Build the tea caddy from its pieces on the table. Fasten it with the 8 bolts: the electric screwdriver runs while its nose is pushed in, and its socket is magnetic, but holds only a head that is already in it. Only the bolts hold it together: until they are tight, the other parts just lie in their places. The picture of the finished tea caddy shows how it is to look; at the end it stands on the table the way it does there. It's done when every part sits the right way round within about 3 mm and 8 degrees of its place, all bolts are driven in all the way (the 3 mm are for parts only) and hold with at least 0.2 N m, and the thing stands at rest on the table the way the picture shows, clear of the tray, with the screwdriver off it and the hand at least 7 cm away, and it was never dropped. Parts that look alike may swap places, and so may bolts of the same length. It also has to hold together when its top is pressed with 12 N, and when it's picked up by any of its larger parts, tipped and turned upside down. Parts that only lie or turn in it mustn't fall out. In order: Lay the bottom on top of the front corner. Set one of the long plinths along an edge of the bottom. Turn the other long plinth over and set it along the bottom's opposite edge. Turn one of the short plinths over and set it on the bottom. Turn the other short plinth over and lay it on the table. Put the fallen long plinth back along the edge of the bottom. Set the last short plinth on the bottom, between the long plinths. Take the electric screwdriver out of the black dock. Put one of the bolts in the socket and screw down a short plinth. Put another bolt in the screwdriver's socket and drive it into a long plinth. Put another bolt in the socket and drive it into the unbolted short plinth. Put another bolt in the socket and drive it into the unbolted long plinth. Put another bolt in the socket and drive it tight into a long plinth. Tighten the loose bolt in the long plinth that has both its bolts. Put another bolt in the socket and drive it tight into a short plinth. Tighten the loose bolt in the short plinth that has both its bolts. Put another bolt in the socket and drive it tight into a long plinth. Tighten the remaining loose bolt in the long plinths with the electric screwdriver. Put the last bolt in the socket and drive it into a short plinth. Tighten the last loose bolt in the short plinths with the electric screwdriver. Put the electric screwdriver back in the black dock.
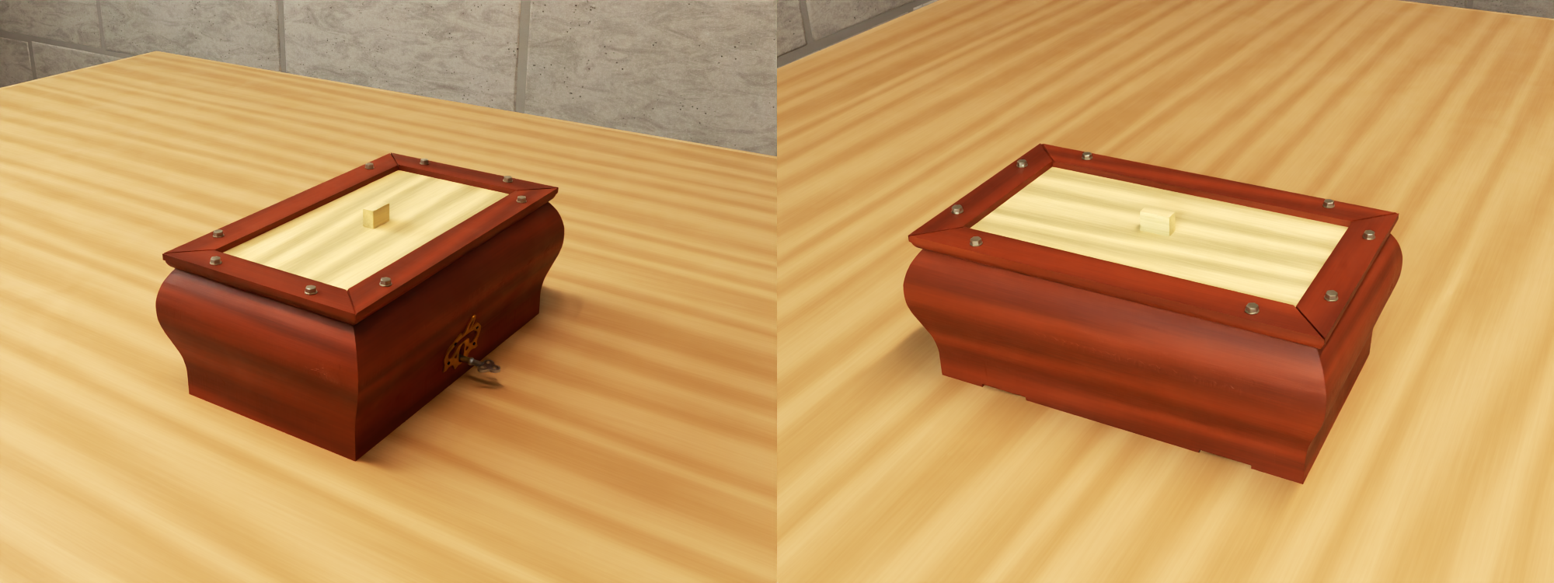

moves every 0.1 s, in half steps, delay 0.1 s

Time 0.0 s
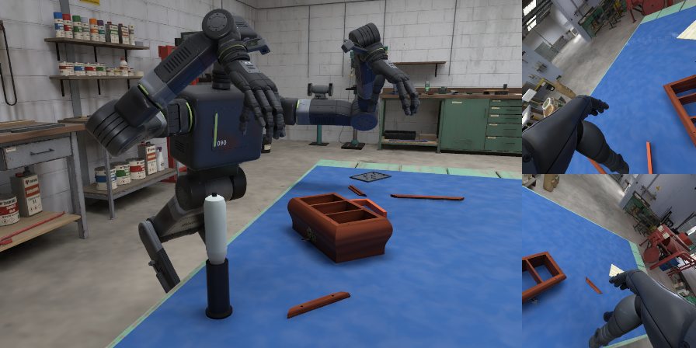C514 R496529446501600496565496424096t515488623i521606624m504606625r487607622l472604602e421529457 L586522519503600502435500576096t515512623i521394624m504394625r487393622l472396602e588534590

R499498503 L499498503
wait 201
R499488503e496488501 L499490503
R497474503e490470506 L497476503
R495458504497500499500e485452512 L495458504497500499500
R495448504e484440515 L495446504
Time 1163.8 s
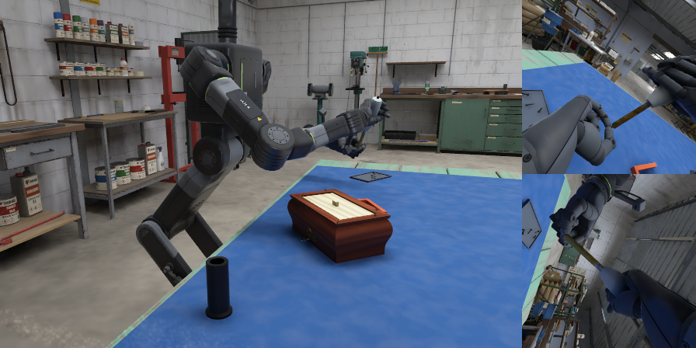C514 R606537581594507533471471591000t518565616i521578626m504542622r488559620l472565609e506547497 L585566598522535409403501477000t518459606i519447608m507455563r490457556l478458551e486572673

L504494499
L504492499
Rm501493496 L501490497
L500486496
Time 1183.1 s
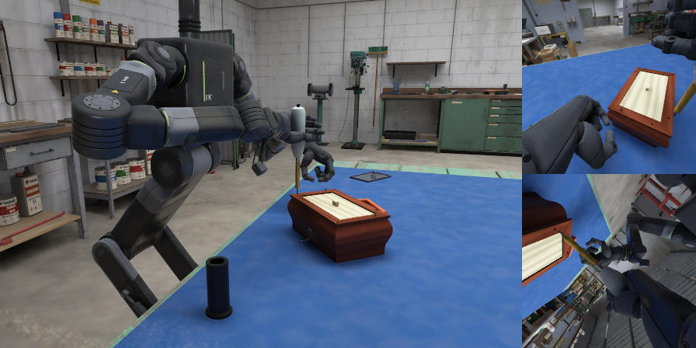C514 R537538491597507523476520595000t518566615i520578626m505543622r488559620l472565609e429523419 L538575521483588455407501536001t517465606i518441607m506457574r490460566l479461560e504568624

Rm501491496
Rm501491495
Rm501492496
hold
hold
Rm501493496
Rt501519487
hold
hold
hold
hold
Rm501493497
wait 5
Rl499500500
hold
hold
hold
Rl501500500
hold
hold
Rl500499500
hold
hold
R501500502
R501502502
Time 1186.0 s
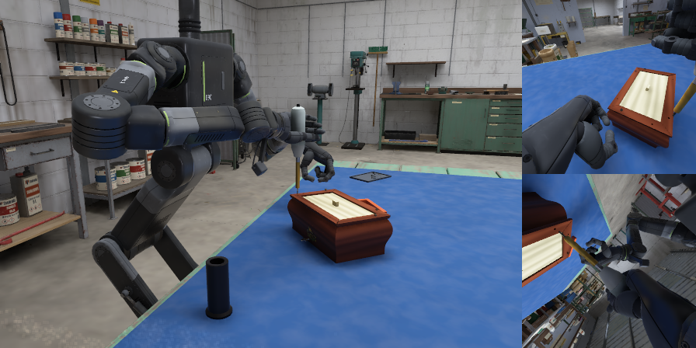C514 R537538491597507523476520595000t518567615i520578626m504543622r488559620l471565609e429523419 L538575521483588455407501536001t517465606i518441607m506457574r490460566l479461560e504568624

R503504503
R503504503l501500500
R503504503
R503504501
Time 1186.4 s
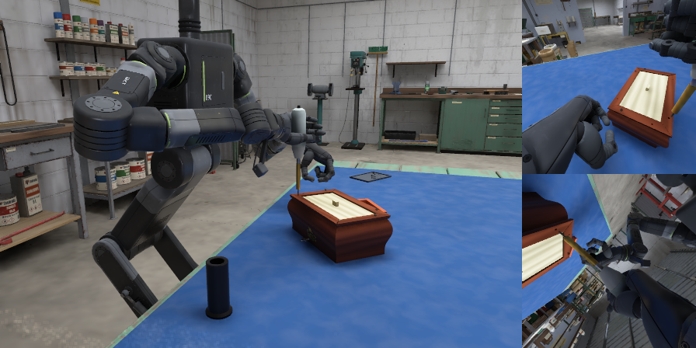C514 R537539491597507523476520595000t518567615i520578626m504543622r488559620l472565609e430524419 L538575521483588455407501536001t517465606i518441607m506457574r490460566l479461560e504568624

R503504501m501492495
R501504502l500499500
R501504502
R501502502m501493497
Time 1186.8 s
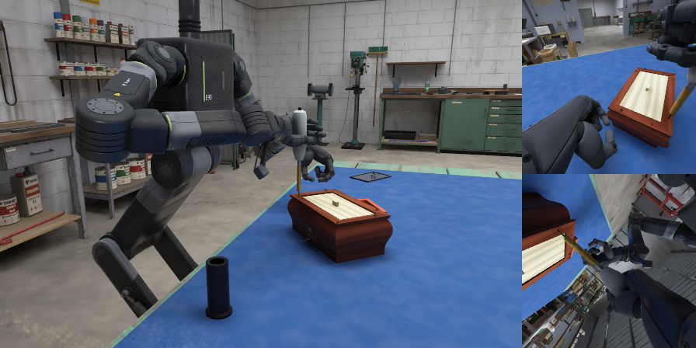C514 R538540491597507523476520595000t518567615i520578626m505542621r488559620l472565609e430525420 L538575521483588455407501536001t517465606i518441607m506457574r490460566l479461560e504568624

R501500502
R501500502
Rt502518488m501492496
R500500500
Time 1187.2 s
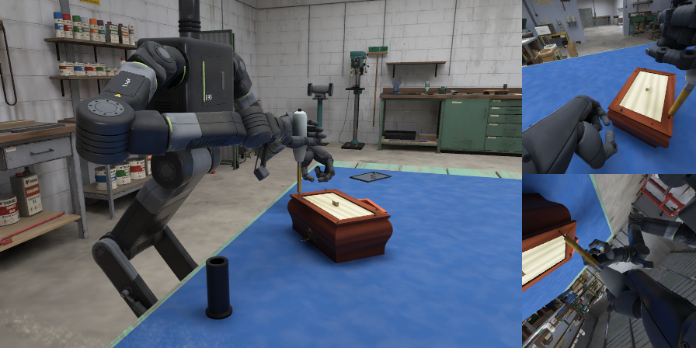C514 R538541492597507523476519595000t517567615i520578626m504543622r488559620l472565609e430525420 L538575521483588455407501536001t517465606i518441607m506457574r490460566l479461560e504568624

hold
R501500502
R501498502
R499498503
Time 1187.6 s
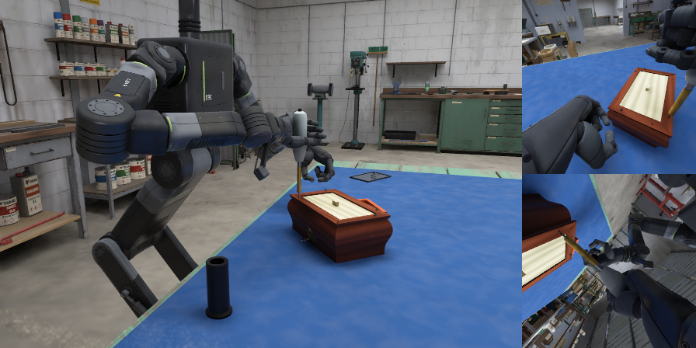C514 R538541492597508523476519595000t518566615i520578626m505543622r488559620l472565609e430525420 L538575521483588455407501536001t517465606i518441607m506457574r490460566l479461560e504568624

hold
hold
R498496501
hold
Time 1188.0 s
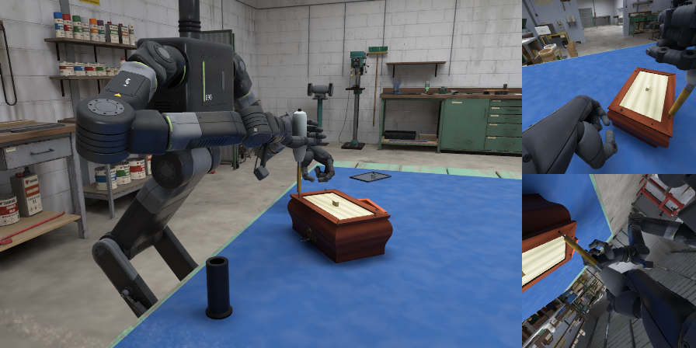C514 R538541492597507523476520595000t518566615i520578626m505543622r488559620l472565609e430525420 L538575521483588455407501536001t517465606i518441607m506457574r490460566l479461560e504568624

R500498500t500518488
R503498501m501492495
hold
hold
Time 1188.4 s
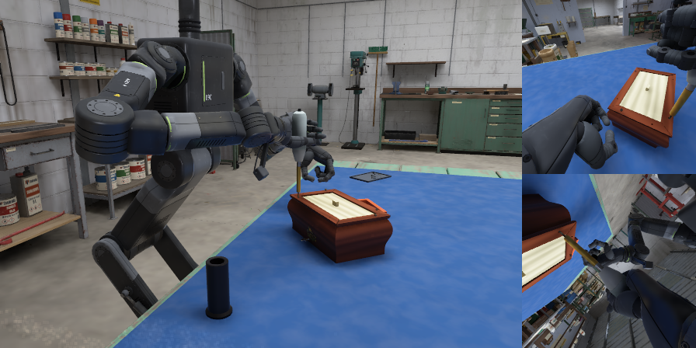C514 R537541492597507523476519595000t518566615i520578626m504542622r488559620l472565609e430525420 L538575521483588455407501536001t517465606i518441607m506457574r490460566l479461560e504568624

hold
hold
hold
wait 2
Rm501493497
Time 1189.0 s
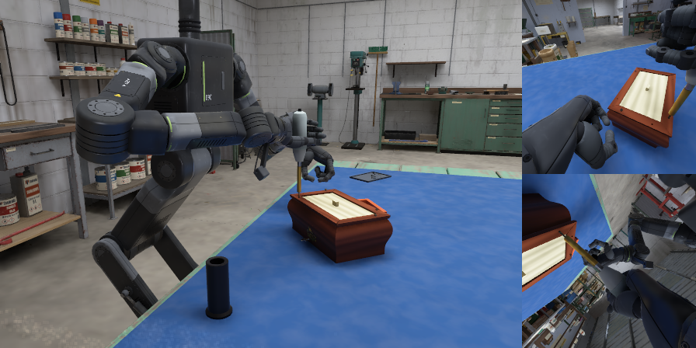C514 R538541492597507523476520595000t518566616i520578626m504542621r488559620l472565609e430525420 L538575521483588455407501536001t517465606i518441607m506457574r490460566l479461560e504568624

Rt501519487
hold
hold
hold
hold
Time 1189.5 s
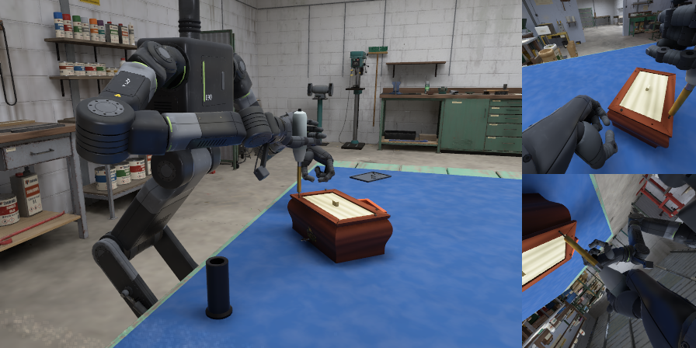C514 R538541492597507523476520595000t518567615i520578626m504543622r488559620l472565609e430525420 L538575521483588455407501536001t517465606i518441607m506457574r490460566l479461560e504568624

hold
hold
hold
hold
hold
Rt501518488
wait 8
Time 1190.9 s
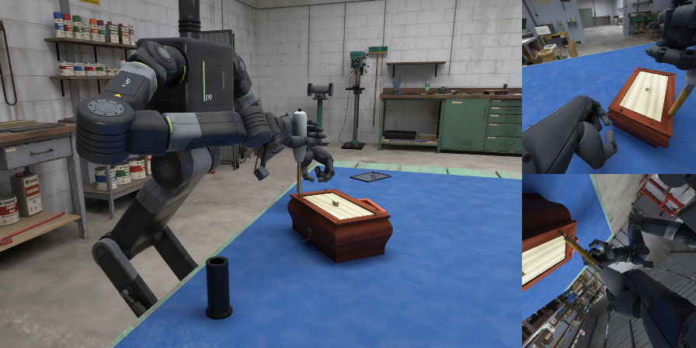C514 R538541492597507523476520595000t518566615i520578626m504543622r488559620l472565609e430525420 L538575521483588455407501536001t517465606i518441607m506457574r490460566l479461560e504568624

hold
hold
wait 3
Rm501492495
hold
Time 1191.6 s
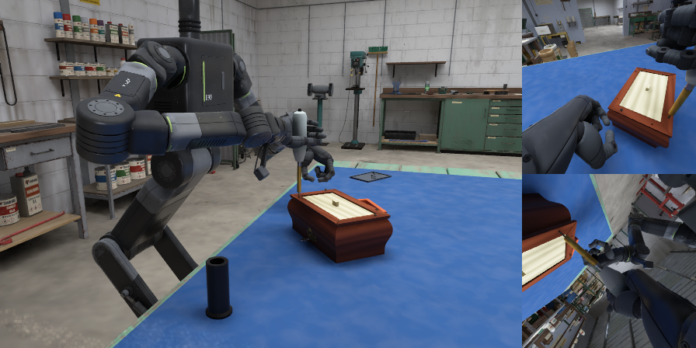C514 R538541492597507523476520595000t518566615i520578626m505542621r488559620l472565609e430525420 L538575521483588455407501536001t517465606i518441607m506457574r490460566l479461560e504568624

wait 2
Rm501493497
hold
Rl501500500
hold
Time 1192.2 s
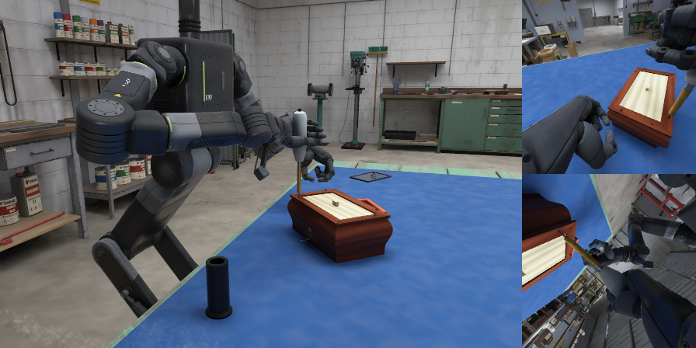C514 R538541492597507523476520595000t518566615i520578626m504543622r488559620l472565609e430525420 L538575521483588455407501536001t517465606i518441607m506457574r490460566l479461560e504568624

hold
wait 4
Rl500499500
hold
R500496500
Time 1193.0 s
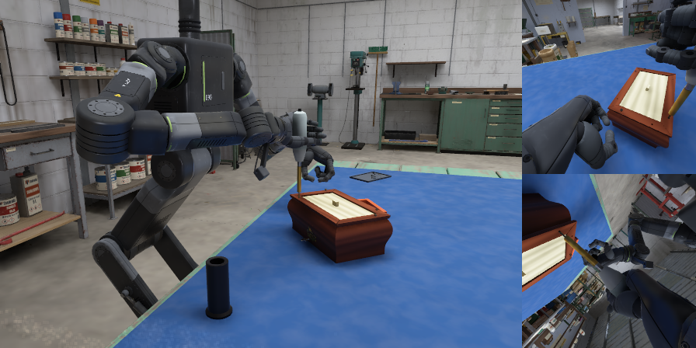C514 R538541492597507523476520595000t518566615i520578626m504543622r488559620l472565609e430525420 L538575521483588455407501536001t517465606i518441607m506457574r490460566l479461560e504568624

hold
hold
R498496501l499500500
R498498501m501492495
hold
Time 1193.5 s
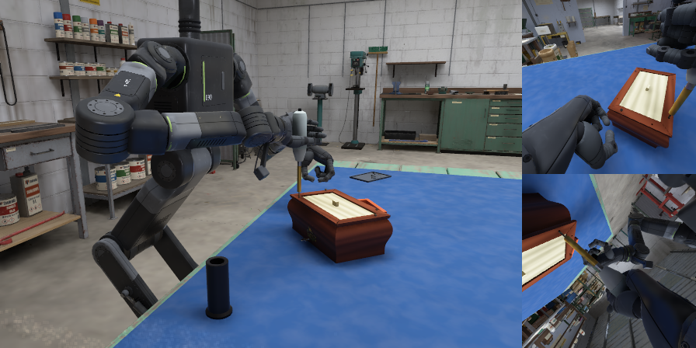C514 R537540491597507523476520595000t518566615i520578626m504543622r488559620l471565609e430525420 L538575521483588455407501536001t517465606i518441607m506457574r490460566l479461560e504568624

R501500502m501492496
Rm501493497l501500500
R503500501
Rm501492496
